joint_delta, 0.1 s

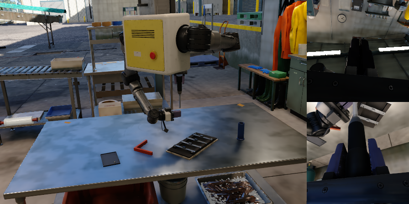R joints 82 -3 -105 102 94 -82 70, 303 102 378, -22 -15 -97, 57 -82 0, 34. L joints 29 36 -116 96 -84 -74 -53, 293 105 169, 87 -50 -4, 50 87 1, 2. Torso joints 582. Base. Camera -1060 -1007 819, 68 67 -31, 69 -72 -5

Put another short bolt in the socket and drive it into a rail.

R504501504499504497497466 L500500500500500500500501
